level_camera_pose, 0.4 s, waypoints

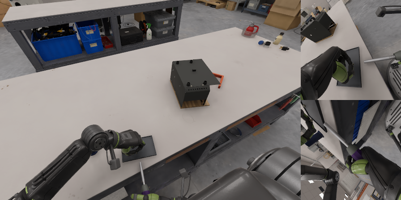R -69 568 73, -91 -40 -10, -41 89 18, 0, tips 35 64 103, 20 39 66, 6 37 67, -9 32 64, -23 35 64. L -63 585 256, 8 100 -4, -83 4 -55, 0, tips 18 -41 106, 19 -54 107, 7 -45 64, -11 -42 57, -22 -42 52. Base. Head -26 46. Camera 607, 0 72 70, 100 0 0
R483642268409460490459589518000t500500500i500500500m500500500r500500500l500500500 L484646314508600496417504445000t500500500i500500500m500500500r500500500l500500500 B500500500 E500500

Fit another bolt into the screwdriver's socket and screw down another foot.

R483642268409461490459590518000t499501500i500508491m500509490r498510487l501504482 L487647311507599490405504470000t500498499i500503497l501500499 E501500
